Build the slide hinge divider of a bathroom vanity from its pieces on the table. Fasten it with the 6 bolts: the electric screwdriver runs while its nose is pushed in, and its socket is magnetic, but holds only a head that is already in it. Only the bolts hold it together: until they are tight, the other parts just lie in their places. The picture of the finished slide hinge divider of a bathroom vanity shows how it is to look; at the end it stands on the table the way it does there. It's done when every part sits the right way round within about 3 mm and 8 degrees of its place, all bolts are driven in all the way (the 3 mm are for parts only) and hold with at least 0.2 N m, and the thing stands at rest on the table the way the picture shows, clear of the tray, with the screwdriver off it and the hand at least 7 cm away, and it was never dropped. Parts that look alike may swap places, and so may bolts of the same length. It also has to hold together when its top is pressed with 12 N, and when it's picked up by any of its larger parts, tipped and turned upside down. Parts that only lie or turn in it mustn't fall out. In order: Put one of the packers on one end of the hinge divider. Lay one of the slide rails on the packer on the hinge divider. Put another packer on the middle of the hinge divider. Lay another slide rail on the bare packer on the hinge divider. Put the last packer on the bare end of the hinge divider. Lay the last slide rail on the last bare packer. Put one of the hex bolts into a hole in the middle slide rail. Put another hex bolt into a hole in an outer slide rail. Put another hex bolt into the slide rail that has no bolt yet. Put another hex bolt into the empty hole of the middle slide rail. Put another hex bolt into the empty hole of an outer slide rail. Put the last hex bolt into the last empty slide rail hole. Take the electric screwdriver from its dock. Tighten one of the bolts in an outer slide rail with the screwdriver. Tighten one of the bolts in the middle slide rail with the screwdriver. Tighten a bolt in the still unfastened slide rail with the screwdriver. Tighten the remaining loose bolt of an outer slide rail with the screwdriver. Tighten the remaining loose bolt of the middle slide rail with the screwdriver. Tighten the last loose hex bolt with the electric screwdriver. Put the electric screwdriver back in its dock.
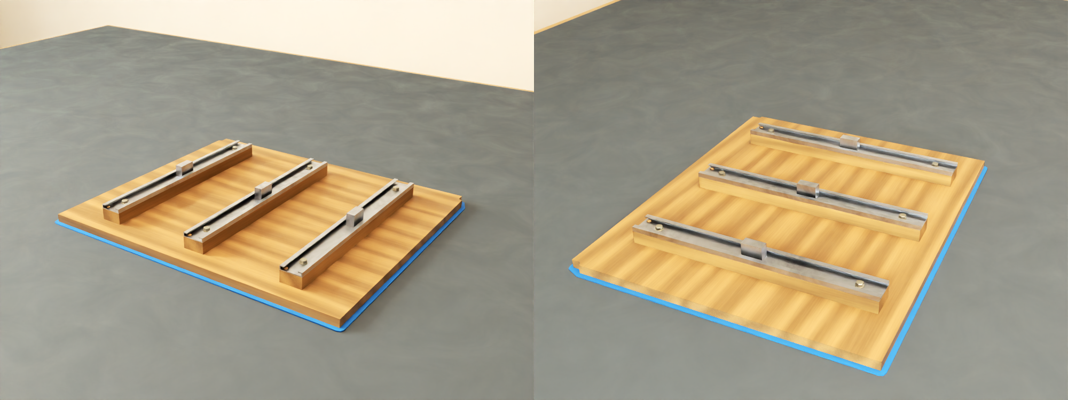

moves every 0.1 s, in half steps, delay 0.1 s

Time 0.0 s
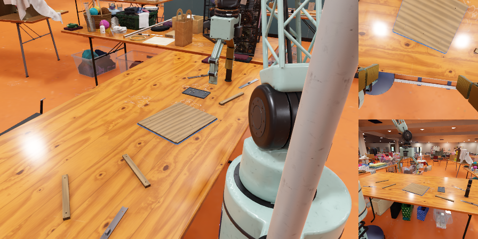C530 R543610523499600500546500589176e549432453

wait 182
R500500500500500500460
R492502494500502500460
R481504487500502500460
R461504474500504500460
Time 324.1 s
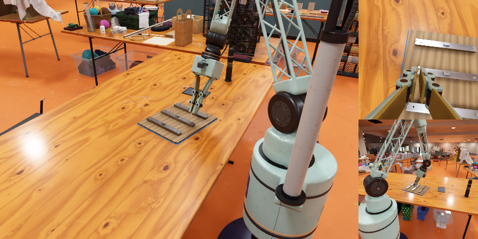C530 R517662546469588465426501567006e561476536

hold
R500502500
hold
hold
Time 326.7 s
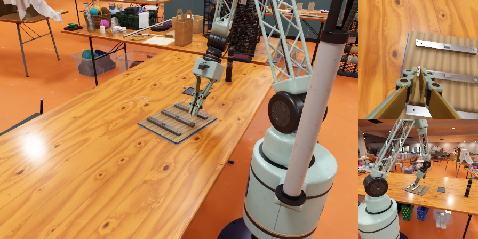C530 R517663546469588464426501567006e560478538

R502512501500500500500
R501512502
R500512500
R498512501499500498500
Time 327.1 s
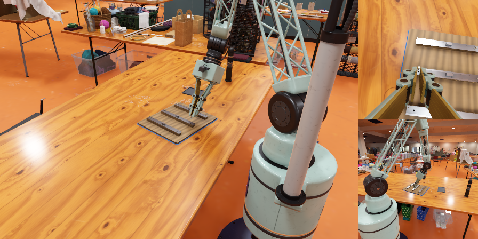C530 R517666546469588464426501567006e559480541

R498510501
R498510501
R500512500
R500512500
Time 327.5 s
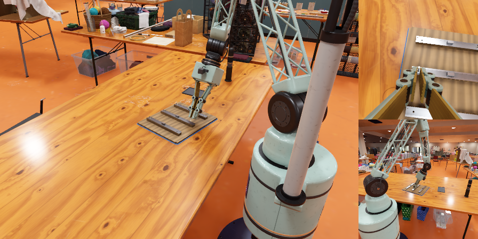C530 R517668546469588463426502567006e558481543

R500512500
R500510500
R500508500
R500504500
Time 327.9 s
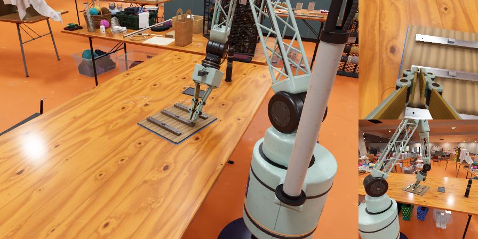C530 R517671546469588463426502567006e557483545

R502504499
hold
R500502500
R500502500
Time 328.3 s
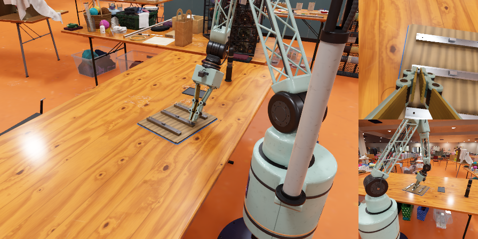C530 R517671546469588464426502567006e557483546

hold
R500504500
R500506500
R500500500
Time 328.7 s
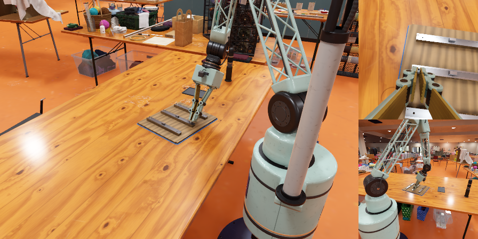C530 R517672546469588463426502567006e557484546

hold
hold
hold
hold
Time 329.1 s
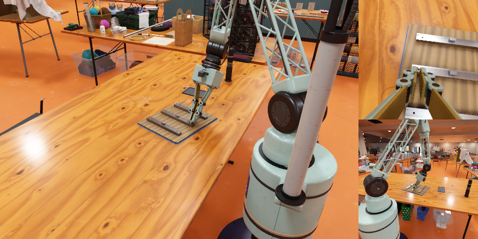C530 R517672546469588464426502567006e557483546

hold
hold
hold
hold
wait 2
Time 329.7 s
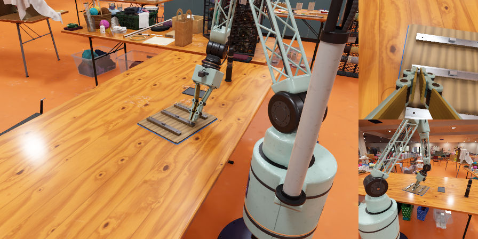C530 R517672546469588464426502567006e557484546

hold
hold
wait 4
R500498500
R500496500
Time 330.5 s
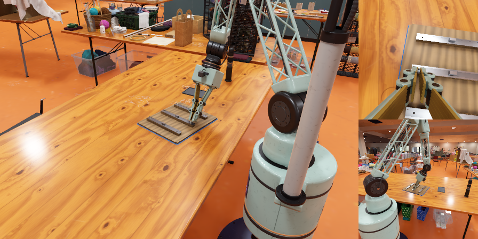C530 R517671546469588464426502567006e557483545

R500496500
R500496500
hold
hold
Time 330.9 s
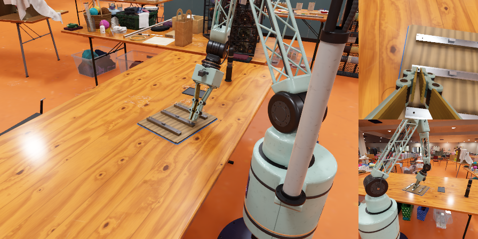C530 R517670546469588464426502567006e557483545

hold
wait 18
R499502498
R498504499
R498504499
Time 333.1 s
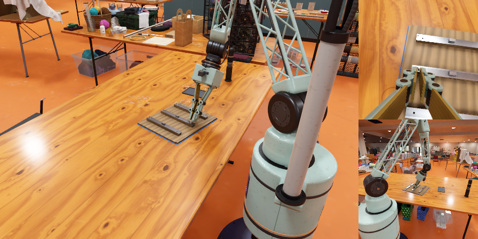C530 R517671546469588464426502567006e557483545

R500504500
hold
R500500500
hold
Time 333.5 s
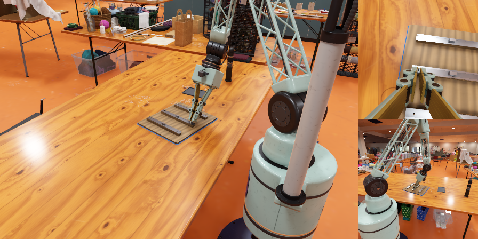C530 R517671546469588463426502567006e557483546

hold
hold
hold
hold
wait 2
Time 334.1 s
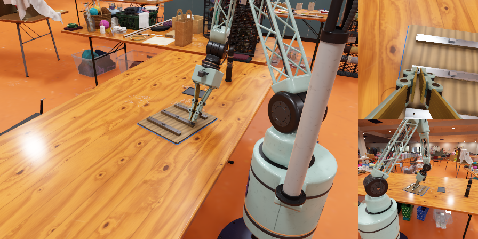C530 R517671546469588464426502567006e557483545

hold
hold
hold
hold
